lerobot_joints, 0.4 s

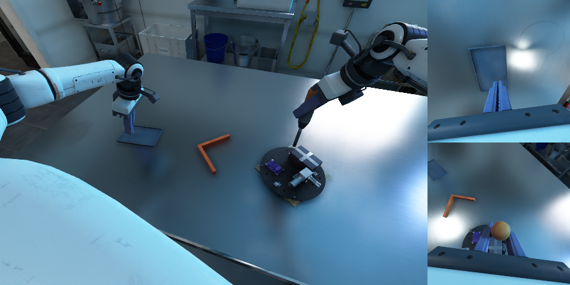R joints 93 -5 -98 33 -70 63 154, 670 72 954, 24 40 -88, 87 -50 0, 34. L joints 59 69 -70 73 -112 87 -61, 419 600 806, -15 27 -95, -91 -42 2, 3. Torso joints 356. Base. Head 33 48. Camera 137 43 1324, 57 36 -74, 54 -84 0
{"right_j1.pos": 92.7, "right_j2.pos": -4.6, "right_j3.pos": -97.8, "right_j4.pos": 32.7, "right_j5.pos": -70.2, "right_j6.pos": 62.5, "right_j7.pos": 153.8, "right_grip.pos": 26, "left_j1.pos": 58.9, "left_j2.pos": 69.0, "left_j3.pos": -70.3, "left_j4.pos": 72.6, "left_j5.pos": -112.3, "left_j6.pos": 87.4, "left_j7.pos": -61.0, "left_grip.pos": 2, "t1.pos": 355.6, "forward.pos": 0.0, "left.pos": 0.0, "turn_left.pos": 0.0, "pan.pos": 32.7, "tilt.pos": 47.5}

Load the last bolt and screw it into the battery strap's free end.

{"right_j1.pos": 94.3, "right_j2.pos": 2.4, "right_j3.pos": -95.3, "right_j4.pos": 42.9, "right_j5.pos": -68.5, "right_j6.pos": 62.0, "right_j7.pos": 153.6, "right_grip.pos": 0, "left_j1.pos": 56.5, "left_j2.pos": 70.3, "left_j3.pos": -65.7, "left_j4.pos": 80.5, "left_j5.pos": -98.1, "left_j6.pos": 86.0, "left_j7.pos": -60.1, "left_grip.pos": 4, "t1.pos": 355.6, "forward.pos": 0.0, "left.pos": -0.1, "turn_left.pos": 0.0, "pan.pos": 32.6, "tilt.pos": 47.5}
